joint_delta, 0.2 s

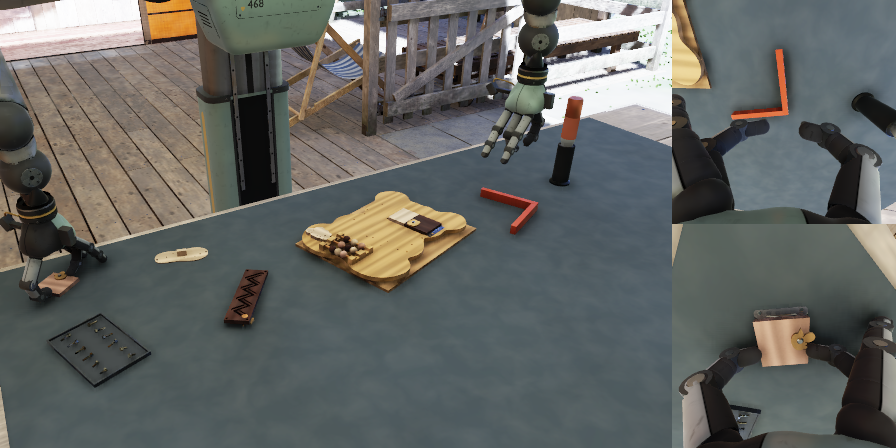R joints 57 91 -93 101 -55 -5 -34, 313 -551 3, -2 1 -100, -67 74 2, 46, tips 0 -33 129, 23 95 135, 0 31 130, -23 94 136. L joints 109 60 -126 103 -69 5 54, 494 387 136, 1 -1 -100, -24 97 -1, 30, tips 0 25 129, 23 -103 129, 0 -23 131, -23 -102 129. Torso joints 744. Base. Camera 1340 -570 644, -75 44 -50, 51 86 0

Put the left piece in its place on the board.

R498499498501504495501499t500501501i500501500m500501501r500500500 L500500500500500500500501t500500500i500500500m500500500r500501500 B500500500
